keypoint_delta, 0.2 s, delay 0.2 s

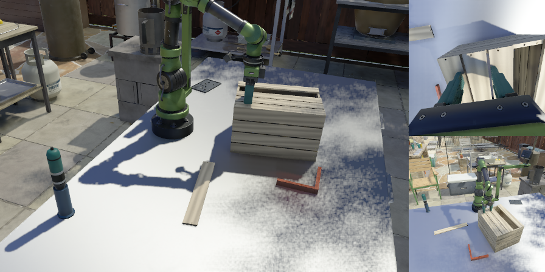R 174 543 1186, -1 100 0, 15 0 99, 56. Camera 745, 2 51 86, 100 -3 0

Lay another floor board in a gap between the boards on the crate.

R500487500500501500500500500
